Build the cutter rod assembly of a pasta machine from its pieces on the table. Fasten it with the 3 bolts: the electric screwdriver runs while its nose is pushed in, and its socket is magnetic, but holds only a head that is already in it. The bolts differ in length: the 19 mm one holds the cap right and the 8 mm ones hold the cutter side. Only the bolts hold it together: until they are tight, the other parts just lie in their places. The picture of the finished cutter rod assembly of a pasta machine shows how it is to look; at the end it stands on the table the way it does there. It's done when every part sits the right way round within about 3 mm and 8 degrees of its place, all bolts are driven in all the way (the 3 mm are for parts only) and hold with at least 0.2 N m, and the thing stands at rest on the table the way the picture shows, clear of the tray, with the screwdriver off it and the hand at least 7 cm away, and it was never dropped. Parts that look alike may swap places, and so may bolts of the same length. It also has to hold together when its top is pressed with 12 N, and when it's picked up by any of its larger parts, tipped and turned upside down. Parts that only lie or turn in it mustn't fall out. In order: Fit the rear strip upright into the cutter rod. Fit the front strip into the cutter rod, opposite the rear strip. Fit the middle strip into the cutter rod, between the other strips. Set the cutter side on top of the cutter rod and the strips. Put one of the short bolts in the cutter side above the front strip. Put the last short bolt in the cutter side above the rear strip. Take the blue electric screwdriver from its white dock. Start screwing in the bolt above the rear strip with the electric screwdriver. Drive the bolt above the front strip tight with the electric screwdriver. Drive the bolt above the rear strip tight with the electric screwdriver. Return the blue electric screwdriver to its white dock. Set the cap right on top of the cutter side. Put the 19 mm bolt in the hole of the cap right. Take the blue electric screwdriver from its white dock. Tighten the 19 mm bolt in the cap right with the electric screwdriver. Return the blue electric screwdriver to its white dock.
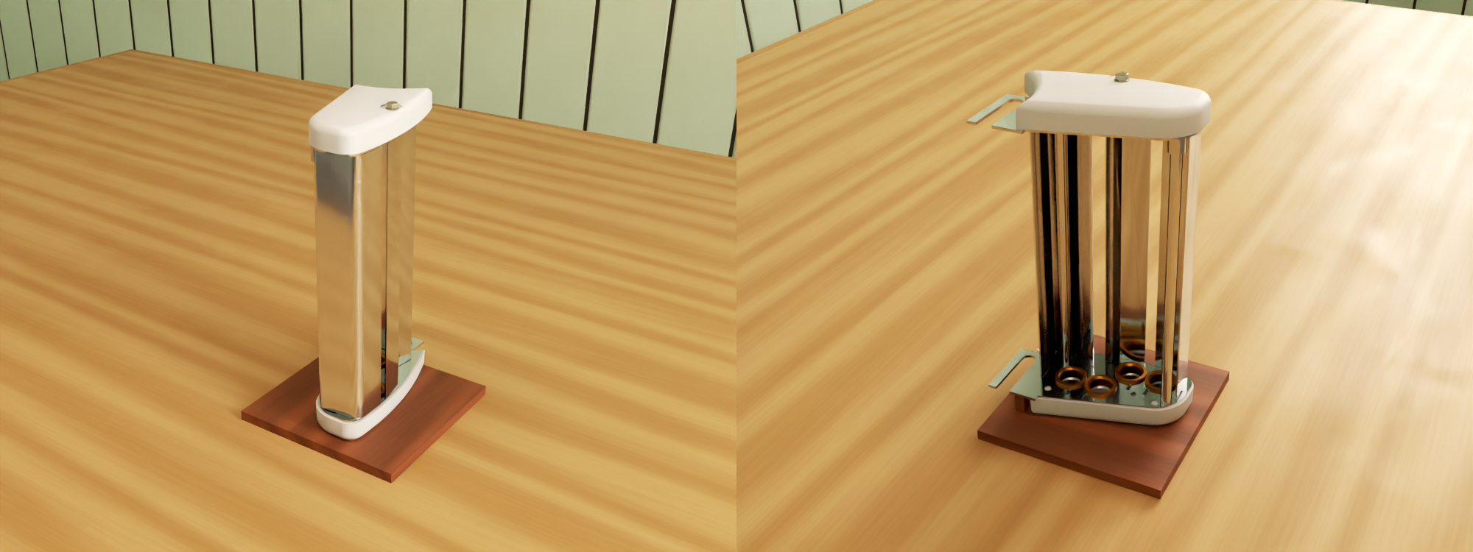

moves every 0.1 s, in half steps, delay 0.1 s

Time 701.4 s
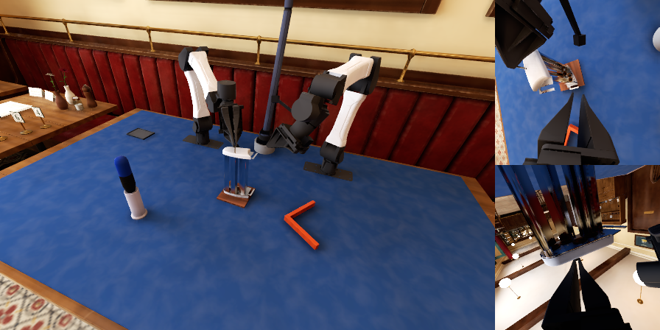C535 R495578402515491402598490516005 L520593413448585510571536560015

R500504500
hold
hold
hold
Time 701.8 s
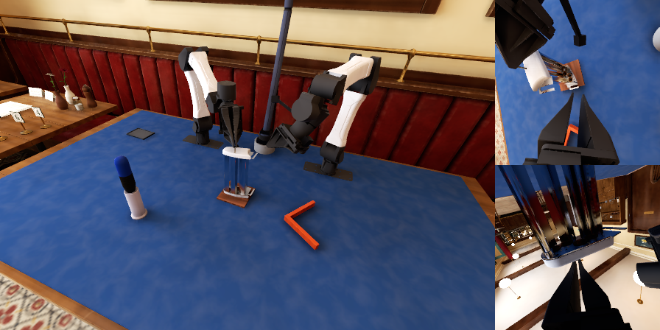C535 R495579402515491402598490516005 L520593413448585510571536560015

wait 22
R498502500
hold
hold
hold
R500502500
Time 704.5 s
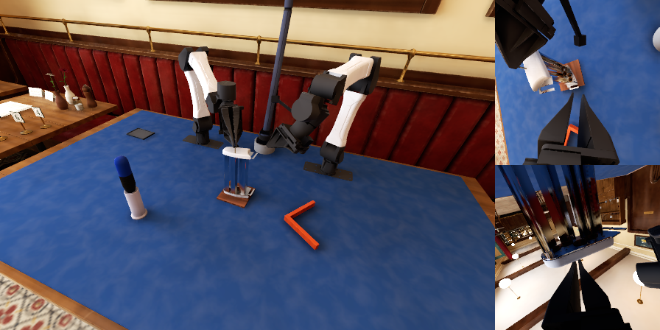C535 R495579402515491402598490516005 L520593413448585510571536560015

hold
hold
hold
hold
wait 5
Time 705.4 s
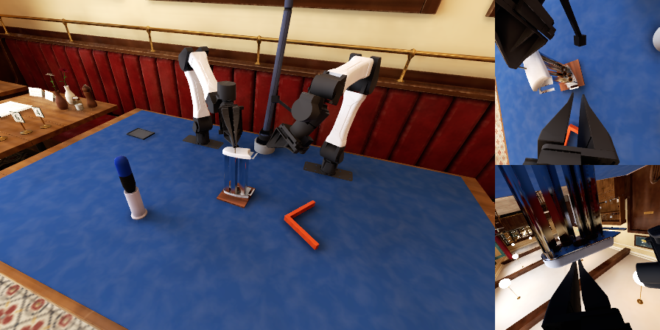C535 R495579402515491402598490516005 L520593413448585510571536560015

hold
hold
hold
R500502500
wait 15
R500498500
R500494500
R498492500
hold
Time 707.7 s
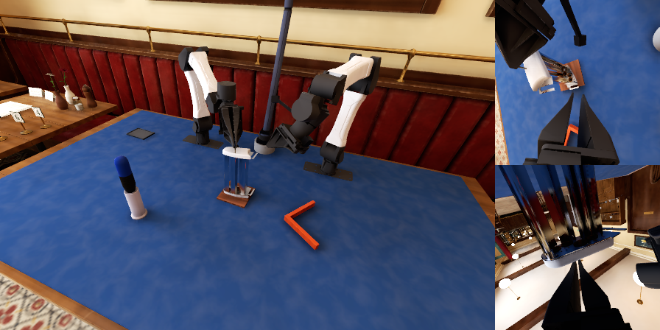C535 R495578402515491402598490516005 L520593413448585510571536560015

R500498500
R500504500
R498506498
R498506498
R500506500
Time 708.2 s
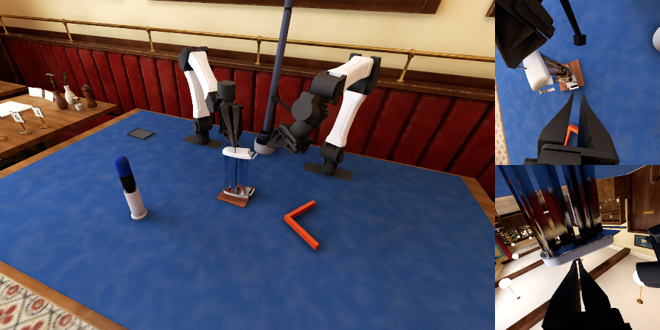C535 R495578402515491402598490516005 L520593413448585510571536560015

hold
hold
hold
hold
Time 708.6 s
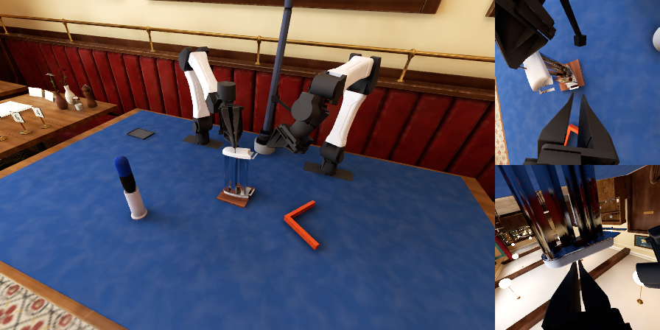C535 R495579402515491402598490516005 L520593413448585510571536560015

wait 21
R500506500500500502500
R500510500501502504500
R500512500501502506500
R500514500498502508500
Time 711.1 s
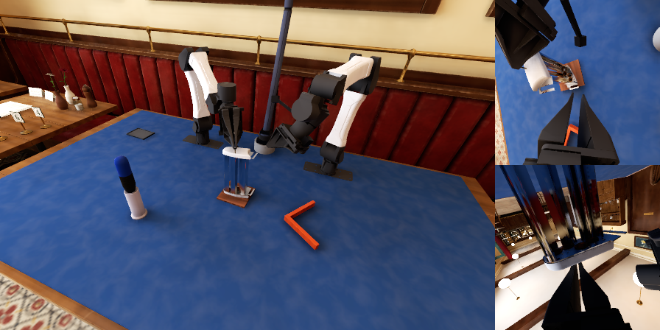C535 R495580402515492401598491516005 L520593413448585510571536560015

hold
hold
hold
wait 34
R498500498500500500514
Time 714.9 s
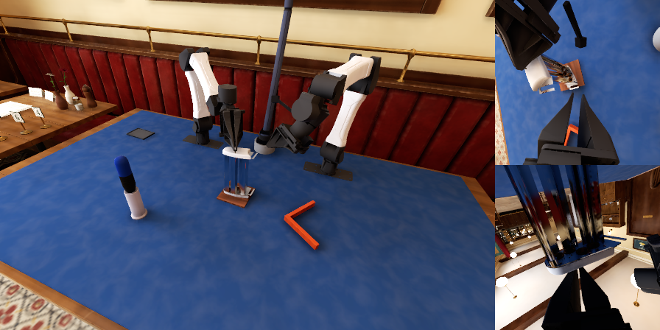C535 R495582402515492402599494516005 L520593413448585510571536560015

R498500498500500500505
R500500500500500500495
hold
R498500500500500500496
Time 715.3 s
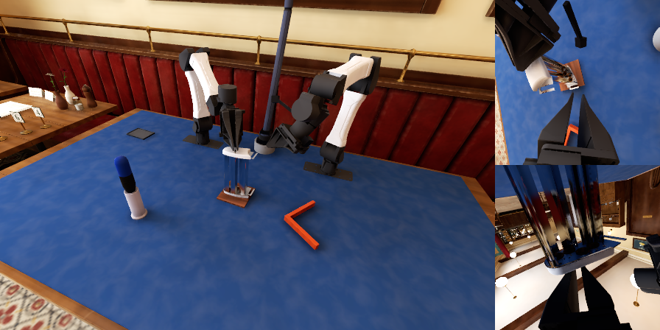C535 R495581402515492402598493516014 L520593413448585510571536560015

hold
hold
hold
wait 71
L502500500500500500495
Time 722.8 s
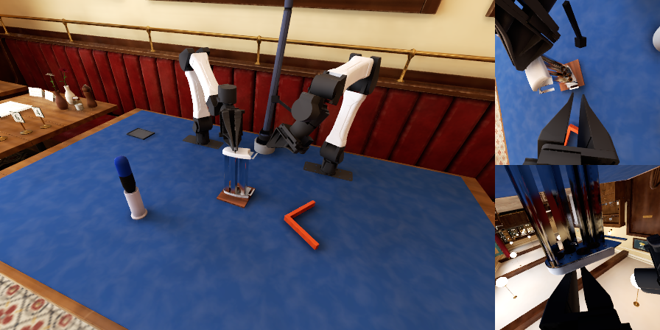C535 R495581402515492402599493516009 L520593413448585510571536560015

R500498508 L493494494494498509500
R497492524 L482484488487498526497
R489490534502502502500 L467470481473500541500
R482488539 L460458475461504549497
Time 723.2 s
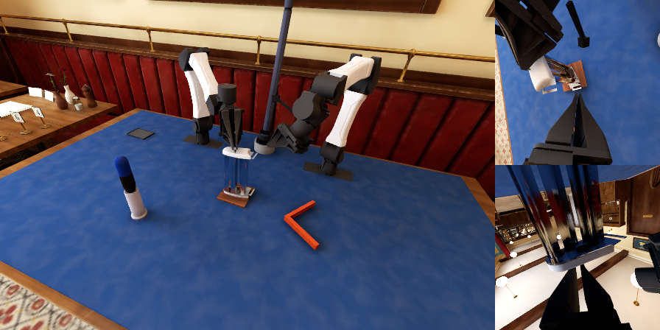C535 R495580404515491402598493516009 L519591411440580505567546558003

R459480528499498504500 L453454470445504548500
R430468512497496505540 L454462466433502537500
R409474497498498512540 L448482463436498526500
R396492489502506519540 L443504460446496515500
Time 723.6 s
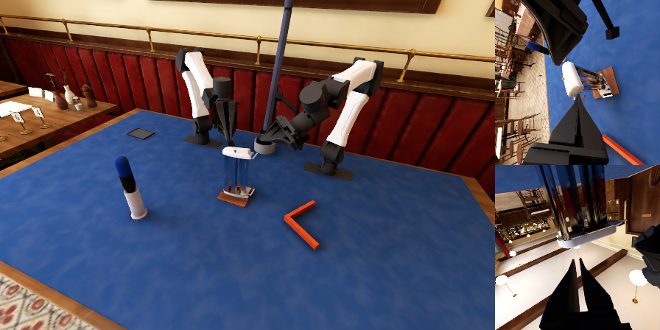C535 R485575409516491402598495517020 L510584406421558482550579534000

R389520481507514524530 L447520469466496507500
R389542475513520525500 L459526479483496503500
R391556473517526526500 L474520488
R393560474519528524500
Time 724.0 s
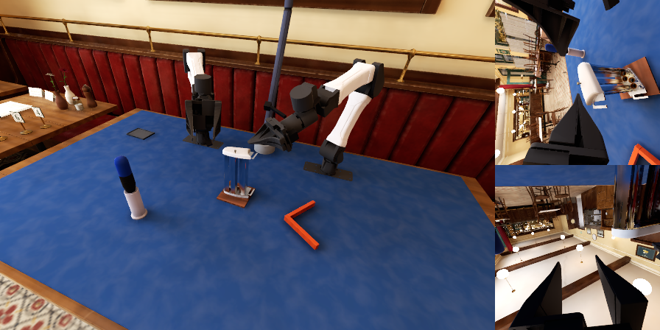C535 R465579405508498400599509508061 L501587401419549469546587519000

R389558475519530518500
R385548472516530510500 L498502498
R383536466509530496500
R386524458502528482500
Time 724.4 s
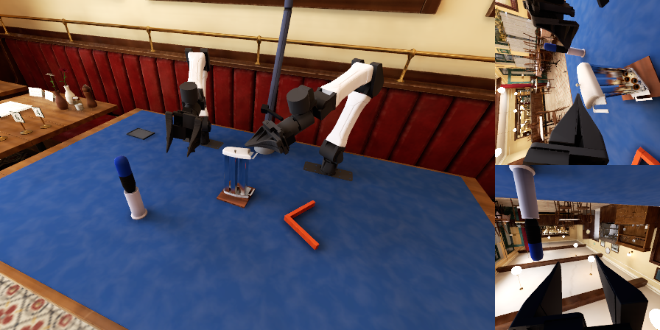C535 R444589400489509401598518490061 L500588400419550469546587519000

R392518449495524474500
R400514443491522474500
R422512443492516480500
R447510450
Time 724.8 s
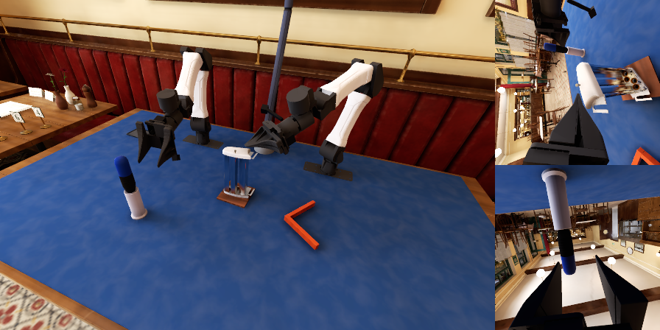C535 R425593391475509404597503475061 L500588400419550469546587519000

R472508466
R490504482498502498500
R497500493
hold
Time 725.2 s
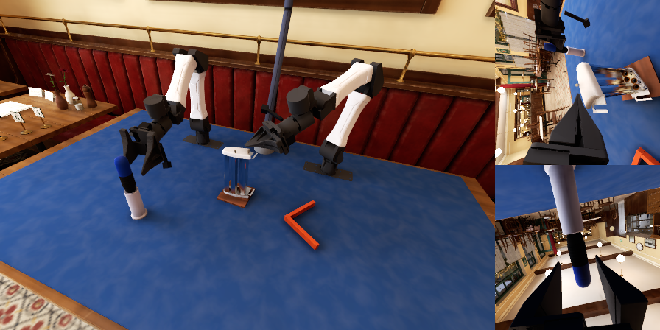C535 R420595385473509404596500473061 L500588400419550469546587519000

hold
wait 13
R499498487
R495500474500500498500
R491502463
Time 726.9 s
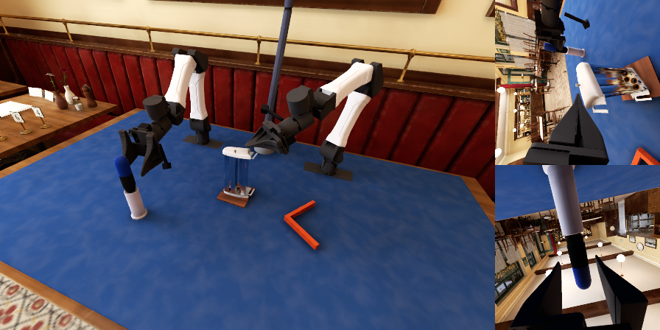C535 R420595383473509404596500473061 L500588400419550469546587519000

R492504462
R493508464
R493506466500500498500
R493504474
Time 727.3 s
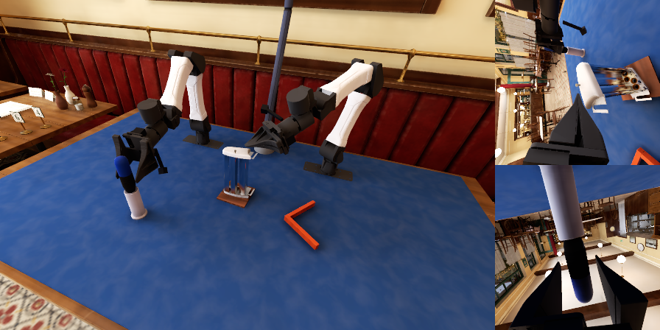C535 R418596377473510404596500473061 L500588400419550469546587519000

hold
hold
hold
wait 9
R500500498500500498460
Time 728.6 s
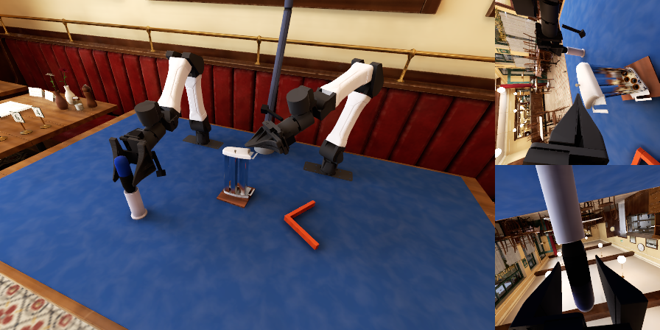C535 R418596375473510404596500473061 L500588400419550469546587519000

R500500498500500498460
R500500498500500500460
R500502500500500500490
R500502500500500498490
R502502500500500498490
hold
R500502500
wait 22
R500496498
R500476498498500500500
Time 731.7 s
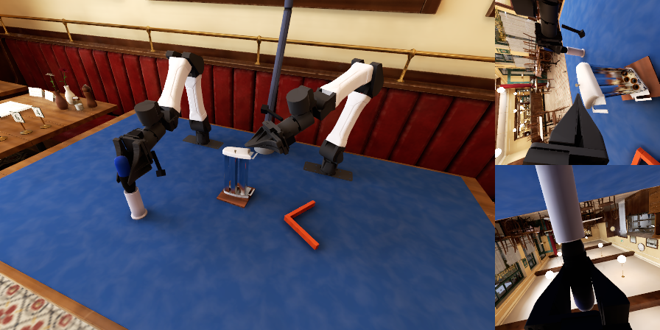C535 R418595375473509404596500473034 L500588400419550469546587519000

R501450496496500499500
R499412494492500500500
R498378489487500503500
R498352489483500505500
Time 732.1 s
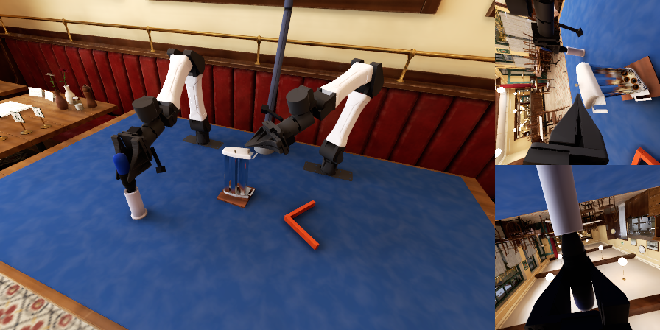C535 R418589375473513405596499473034 L500588400419550469546587519000

R499344494481502504500
R502344498
R512352500485498501500
R545368501485486495500
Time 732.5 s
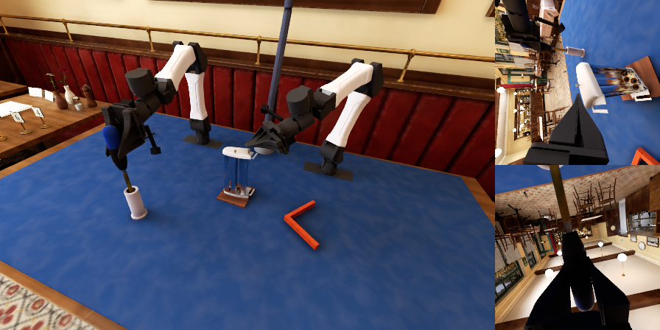C535 R418567374473509404596499472034 L500588400419550469546587519000

R579388502482474488500
R603402505481464484500
R608410510483462482500
R609414516484462480500
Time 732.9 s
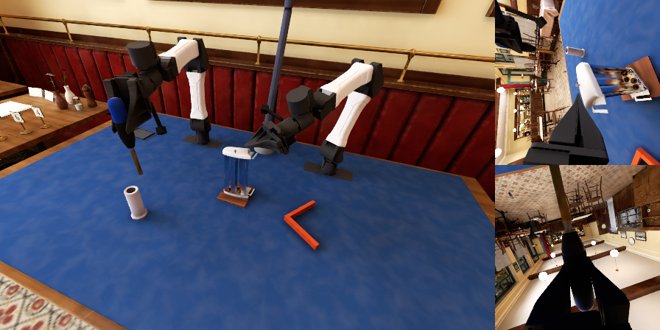C535 R432553375489508401599490488034 L500588400419550469546587519000

R607418524486462479500
R605418534486462479500
R604418542488462479500
R600418549488462479500
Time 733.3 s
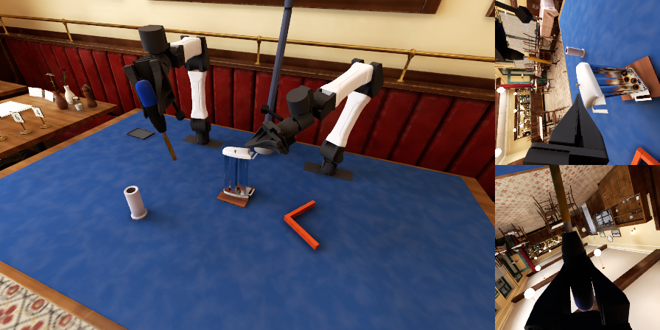C535 R452543380513507401597477512034 L500588400419550469546587519000

R599422557490462480500
R597424563492460478500
R593428564494462480500
R583434562493466482500
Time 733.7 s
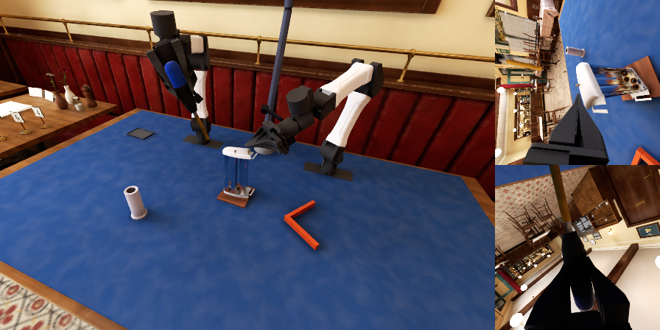C535 R469535391537505407587464533034 L500588400419550469546587519000

R566442556495472485500
R548452543494480489500
R531460529492486490500
R515466515
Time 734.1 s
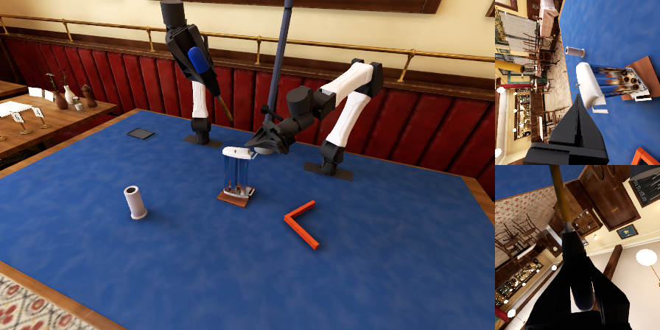C535 R480529400551504414578457545034 L500588400419550469546587519000

R507472507491496496500
hold
hold
hold
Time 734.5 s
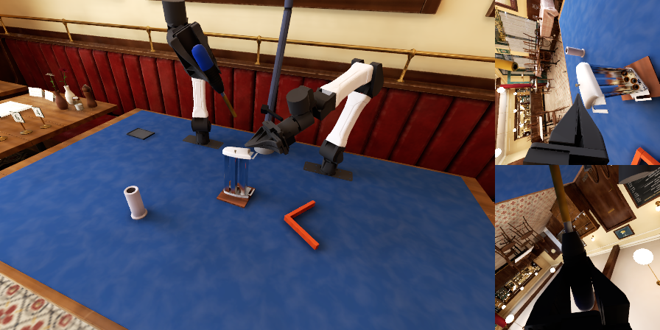C535 R481529401553504415577456546034 L500588400419550469546587519000

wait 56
R506476499488498500500 L498498498498496502500
R520490494481494512500 L498500502498488500500
R535506487474490527500 L494504507501480496500
R557522483465484542500 L492504509501476496500
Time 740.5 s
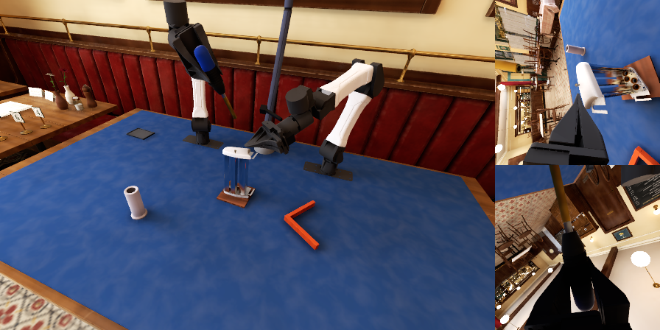C535 R485531400555505417579464550034 L500588401421550464545587521000

R569528484460480547500 L494506509501478496500
R568528487458480544500 L496504507499480496500
R557522491462482535500 L498504508498482498500
R538512496469488522500 L501502506498482498500
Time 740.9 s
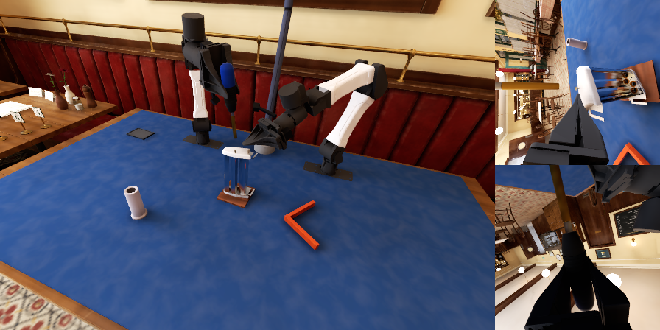C535 R496542398563510423577497563034 L499589402427551454544586526000

R523500497475492511500 L503500505500482500500
L505500505498482500500
L505498505498484502500
hold
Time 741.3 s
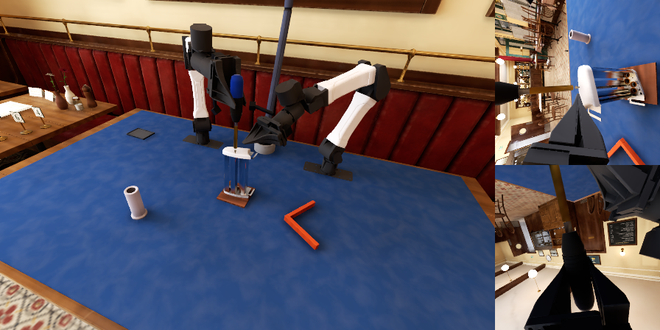C535 R499546399565511425575505566034 L499588403432550446540587529000

R501466496
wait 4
R503464495484500497500
hold
R501464494
